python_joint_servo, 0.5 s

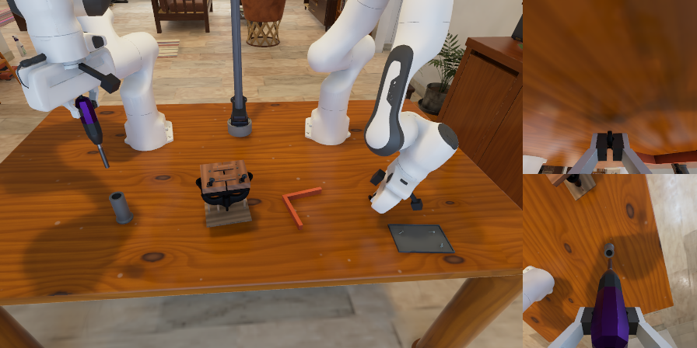R joints -115 42 128 138 -33 73 -35, 479 -334 358, 1 0 -100, 92 -39 1, 32. L joints -24 23 12 142 20 34 -155, 456 412 24, -22 -32 -92, 83 -56 0, 6. Camera 1118 3 669, -78 6 -63, 7 100 1
right.servo_j([-2.009, 0.729, 2.229, 2.403, -0.582, 1.276, -0.618])
right.gripper.move(0.032)
left.servo_j([-0.424, 0.404, 0.211, 2.477, 0.347, 0.596, -2.704])
left.gripper.move(0.006)

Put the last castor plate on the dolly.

right.servo_j([-2.008, 0.729, 2.230, 2.400, -0.581, 1.279, -0.618])
right.gripper.move(0.024)
left.servo_j([-0.280, 0.205, 0.211, 2.564, 0.262, 0.622, -2.374])
left.gripper.move(0.003)
